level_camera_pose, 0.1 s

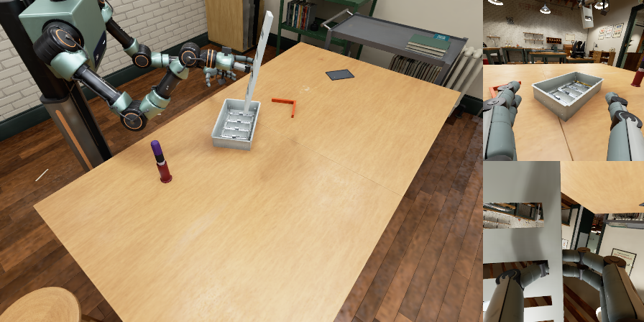R 53 473 900, 98 20 0, -5 24 97, 0, tips 0 -8 128, 12 4 129, -12 3 129. L -111 748 1290, 51 5 -86, -86 1 -52, 126, tips 0 75 146, 12 -74 147, -12 -74 147. Base. Camera 877, -1 72 69, 100 1 0
R513618475598520500495524597000t500500500i500500500m500500500 L472687573551505414414501448126t500500500i500500500m500500500 B500500500

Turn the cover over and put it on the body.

R513618475598520500495525597000t500510493i500491495m500490492 L472687573551505414414501449126m500501500 B498501476
